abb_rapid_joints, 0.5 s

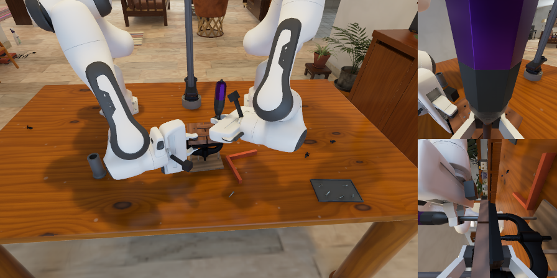R joints 2 40 18 119 79 82 -65, 472 4 133, -40 92 0, 0 0 -100, 34. L joints -1 25 13 124 60 93 26, 437 84 203, -62 -77 -13, -77 63 -7, 11. Camera 1118 3 669, -78 6 -63, 7 100 1
T_ROB_R: MoveAbsJ [2.0,39.7,18.2,118.6,78.5,82.2,-65.2], vmax, fine, tool0;
T_ROB_R: g_MoveTo 33.6;
T_ROB_L: MoveAbsJ [-0.7,24.5,13.3,124.3,59.8,93.3,26.1], vmax, fine, tool0;
T_ROB_L: g_MoveTo 10.5;

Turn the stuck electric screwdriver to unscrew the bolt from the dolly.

T_ROB_R: MoveAbsJ [1.9,39.8,18.2,118.5,78.4,82.4,-65.3], vmax, fine, tool0;
T_ROB_R: g_MoveTo 0.0;
T_ROB_L: MoveAbsJ [-2.1,15.6,13.5,138.4,78.6,82.8,23.1], vmax, fine, tool0;
T_ROB_L: g_MoveTo 0.0;
